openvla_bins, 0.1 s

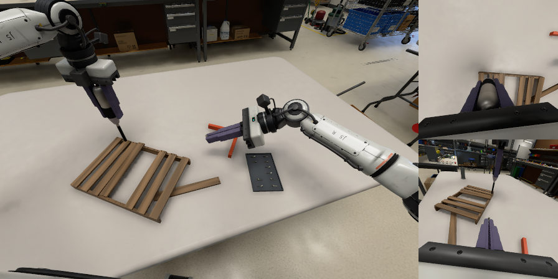R 5 -5 559, -87 25 42, 11 -74 66, 2. L -314 -84 546, -1 66 75, 99 9 -7, 36. Base. Head 6 48. Camera 509, 0 -67 -74

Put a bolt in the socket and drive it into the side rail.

128 128 128 128 128 128 0 128 128 128 128 128 128 1 128 128 128 128 128
